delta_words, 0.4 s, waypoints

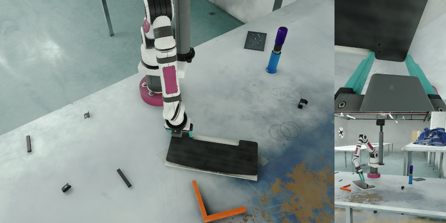R 1 833 607, 8 94 34, -98 1 19, 65. Camera 857, -5 76 65, 100 6 0

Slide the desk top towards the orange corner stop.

R left 42 down 1 near 31 tipnear 1 ccw 10 tipleft 1 close 10
